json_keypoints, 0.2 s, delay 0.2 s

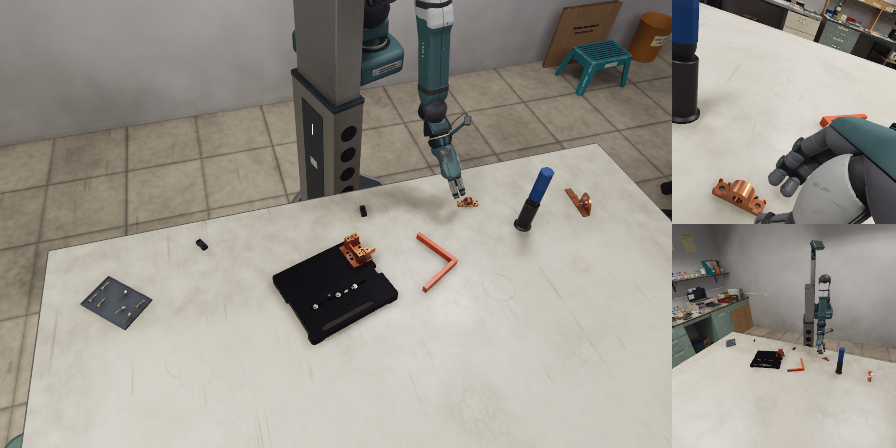R 17 -523 58, 31 -21 -93, -57 -82 -1, 26, tips 15 26 124, 24 67 125, 7 67 125. Base. Camera -814 -1145 1047, 36 54 -76, 84 -55 0
{"arm": {"points": [-20.9, -497.8, 169.0, 29.7, -503.8, 58.0, 3.5, -541.4, 57.6], "thumb": [15.3, 26.3, 124.3], "index": [23.6, 67.1, 125.1], "middle": [6.7, 67.1, 125.0]}, "base": [0.0, 0.0, 0.000]}

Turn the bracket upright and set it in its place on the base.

{"arm": {"points": [-16.1, -506.0, 167.5, 34.8, -511.3, 56.5, 8.7, -549.4, 56.0], "thumb": [15.0, 26.0, 124.4], "index": [23.6, 67.9, 125.2], "middle": [6.6, 67.5, 125.0]}, "base": [0.2, 0.0, 0.000]}
